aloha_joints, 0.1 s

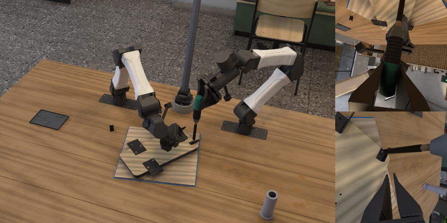R joints 42 28 92 37 48 38, 282 85 86, -24 69 -68, -12 68 73, 10. L joints 47 -48 129 40 90 0, 226 122 217, 59 -63 -51, 73 69 0, 30. Camera 1355 363 1150, -73 -24 -64, -32 95 1
[0.819, -0.846, 2.258, 0.689, 1.573, 0.003, 0.40, 0.741, 0.487, 1.610, 0.647, 0.836, 0.668, 0.14]

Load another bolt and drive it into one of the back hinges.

[0.819, -0.849, 2.262, 0.689, 1.574, 0.002, 0.26, 0.741, 0.487, 1.610, 0.647, 0.836, 0.668, 0.14]
